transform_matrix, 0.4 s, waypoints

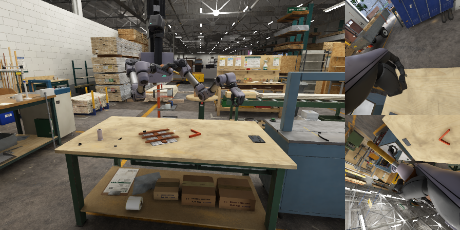R 540 25 1392, -2 80 60, -18 59 -79, 0, tips 35 63 104, 21 37 69, 5 36 69, -11 31 65, -25 29 62. L 602 450 1092, 0 -1 -100, -98 -18 0, 0, tips 16 -41 108, 21 -52 109, 5 -44 67, -12 -41 60, -27 -39 54. Base. Camera 1745 -332 1384, -93 26 -26, 27 96 0
right matrix: 0.983 -0.181 -0.020 0.540 0.125 0.589 0.799 0.025 -0.133 -0.788 0.602 1.392; gripper: 0.000; thumb: 0.035 0.063 0.104; index: 0.021 0.037 0.069; middle: 0.005 0.036 0.069; ring: -0.011 0.031 0.065; little: -0.025 0.029 0.062
left matrix: 0.175 -0.985 0.001 0.602 -0.984 -0.175 -0.006 0.450 0.006 0.000 -1.000 1.092; gripper: 0.000; thumb: 0.016 -0.041 0.108; index: 0.021 -0.052 0.109; middle: 0.005 -0.044 0.067; ring: -0.012 -0.041 0.060; little: -0.027 -0.039 0.054
base: 0.000 0.000 0.000

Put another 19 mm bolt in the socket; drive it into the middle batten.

right matrix: 0.983 -0.182 -0.019 0.539 0.124 0.583 0.803 0.025 -0.135 -0.792 0.596 1.393; thumb: 0.034 0.065 0.102; index: 0.021 0.044 0.058; middle: 0.006 0.045 0.059; ring: -0.012 0.041 0.052; little: -0.026 0.038 0.047
left matrix: 0.175 -0.985 0.002 0.601 -0.985 -0.175 -0.007 0.450 0.007 -0.001 -1.000 1.092; thumb: 0.017 -0.044 0.106; index: 0.021 -0.048 0.107; ring: -0.011 -0.041 0.060
base: -0.051 -0.037 0.169
